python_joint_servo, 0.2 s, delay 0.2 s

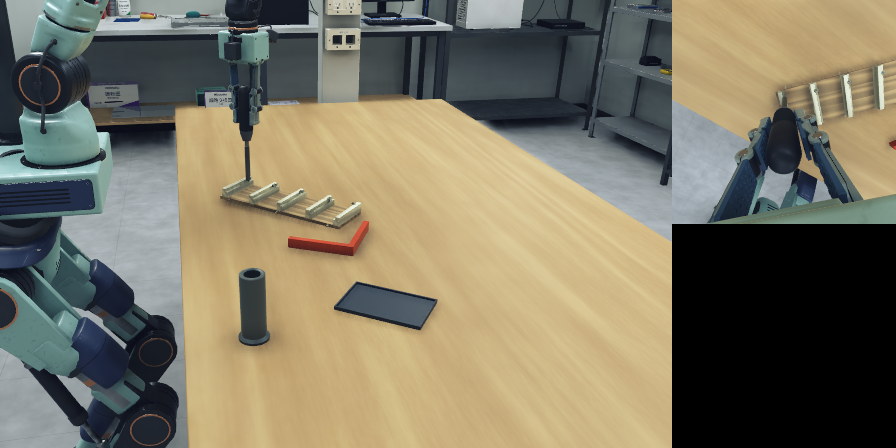R joints 14 23 54 113 -23 55 3, 395 216 947, 0 0 -100, 75 -67 0, 32. Torso joints 305. Base. Camera 250 -1295 1330, 21 89 -40, 97 -22 2
arm.servo_j([0.252, 0.410, 0.947, 1.972, -0.404, 0.960, 0.051])
arm.gripper.move(0.032)
torso.move(0.305)
base.move(0.000, 0.000, 0.000)

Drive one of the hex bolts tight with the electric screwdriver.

arm.servo_j([0.257, 0.401, 0.953, 1.967, -0.396, 0.971, 0.044])
arm.gripper.move(0.000)
